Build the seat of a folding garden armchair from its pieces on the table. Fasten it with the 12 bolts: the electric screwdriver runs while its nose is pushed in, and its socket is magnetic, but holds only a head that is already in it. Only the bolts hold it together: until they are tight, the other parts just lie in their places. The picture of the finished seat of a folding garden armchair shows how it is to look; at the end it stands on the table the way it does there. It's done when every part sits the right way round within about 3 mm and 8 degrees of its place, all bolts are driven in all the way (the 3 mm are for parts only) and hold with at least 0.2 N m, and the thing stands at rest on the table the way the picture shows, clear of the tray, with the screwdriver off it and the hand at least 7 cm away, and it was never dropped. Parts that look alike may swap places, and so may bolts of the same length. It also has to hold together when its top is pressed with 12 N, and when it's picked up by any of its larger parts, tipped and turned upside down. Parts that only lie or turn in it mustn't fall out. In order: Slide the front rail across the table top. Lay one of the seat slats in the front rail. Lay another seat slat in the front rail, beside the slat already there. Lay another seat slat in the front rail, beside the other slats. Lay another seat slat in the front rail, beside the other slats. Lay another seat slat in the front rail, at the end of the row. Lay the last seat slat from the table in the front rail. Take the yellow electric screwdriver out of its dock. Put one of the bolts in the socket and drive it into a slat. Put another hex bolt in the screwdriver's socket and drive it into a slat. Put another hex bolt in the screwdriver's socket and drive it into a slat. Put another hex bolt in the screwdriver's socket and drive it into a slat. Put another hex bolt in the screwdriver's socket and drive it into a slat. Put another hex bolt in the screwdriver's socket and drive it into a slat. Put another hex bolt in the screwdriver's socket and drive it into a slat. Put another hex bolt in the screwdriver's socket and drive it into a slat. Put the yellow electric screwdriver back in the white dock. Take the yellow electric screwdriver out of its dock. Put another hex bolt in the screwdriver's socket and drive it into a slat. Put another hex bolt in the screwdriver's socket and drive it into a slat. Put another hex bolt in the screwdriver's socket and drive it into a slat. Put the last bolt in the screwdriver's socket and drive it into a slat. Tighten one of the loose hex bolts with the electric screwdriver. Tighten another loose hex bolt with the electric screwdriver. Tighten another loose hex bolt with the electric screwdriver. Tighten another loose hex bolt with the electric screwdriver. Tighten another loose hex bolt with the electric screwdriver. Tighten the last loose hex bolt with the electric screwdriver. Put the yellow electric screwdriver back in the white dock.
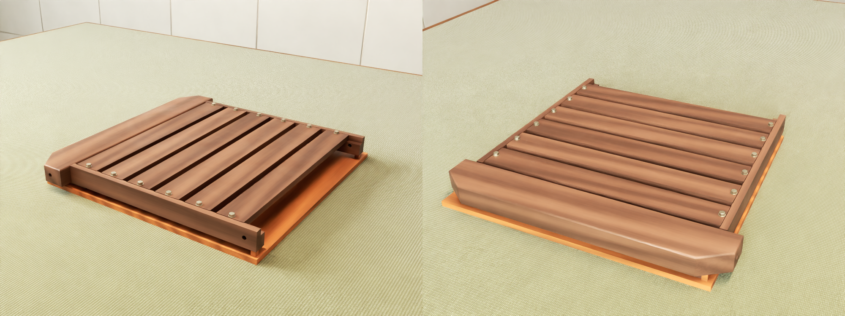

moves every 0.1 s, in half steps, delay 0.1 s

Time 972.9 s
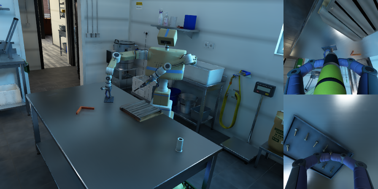C522 R426722768500600500442500581000t500492630i500506630e441618810 L517669742430571513484502401024t500522630i500481630e618597742

R503476501
R503474501
R504476502
R503484501
hold
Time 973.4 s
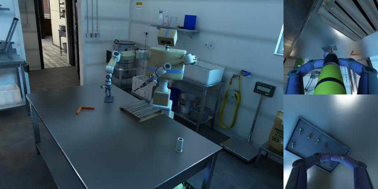C522 R426717768500600500442500581000t500493630i500506630e440616812 L517669742430571513484502401024t500522630i500481630e618597742

R502496503
hold
hold
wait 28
R507488500499514498500
R513480499500532496500
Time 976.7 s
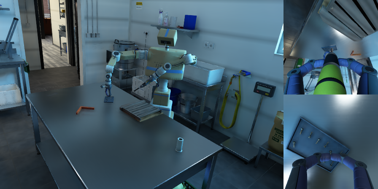C522 R426716768500600500442500581000t500493630i500506630e440615812 L517669742430571513484502401024t500522630i500481630e618597742

R517474496500546493500
R521472496501552490500
R523470495502554489500
R523472495502554489500
R521474496505554490500
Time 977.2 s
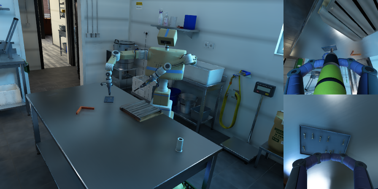C522 R430710767508600499482503598000t500493630i500506630e440614814 L517669742430571513484502401024t500522630i500481630e618597742

R521476496505556490500
R525478494505556490500
R525480494507556488500
R527482494510554489500
R528482492510554489500
